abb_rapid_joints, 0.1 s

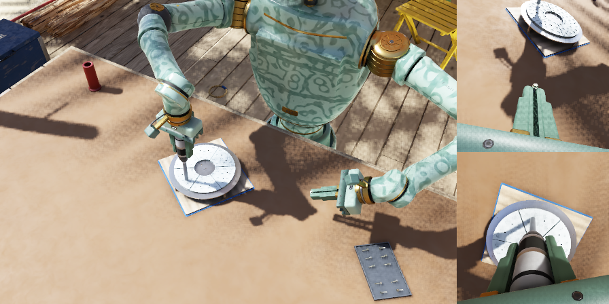R joints 120 24 -104 79 138 -104 84, 597 -133 172, 0 0 -100, 1 -100 0, 33. L joints 85 74 -88 108 -56 52 -82, 493 222 94, 14 -84 -53, -96 -25 13, 2. Torso joints 203. Base. Camera 1157 340 976, -57 -34 -75, -51 86 0
T_ROB_R: MoveAbsJ [120.2,24.2,-103.7,78.7,138.0,-104.0,84.1], vmax, fine, tool0;
T_ROB_R: g_MoveTo 32.6;
T_ROB_L: MoveAbsJ [84.8,73.6,-88.0,107.7,-55.6,51.6,-82.2], vmax, fine, tool0;
T_ROB_L: g_MoveTo 2.5;
Set_torso [203.2];
Set_base [0.0,0.0,0.0];

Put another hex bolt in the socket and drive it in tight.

T_ROB_R: MoveAbsJ [120.0,24.4,-103.7,78.8,137.7,-103.6,84.0], vmax, fine, tool0;
T_ROB_R: g_MoveTo 22.7;
T_ROB_L: MoveAbsJ [78.0,72.0,-84.3,110.9,-42.4,43.9,-93.0], vmax, fine, tool0;
T_ROB_L: g_MoveTo 5.3;
Set_torso [201.9];
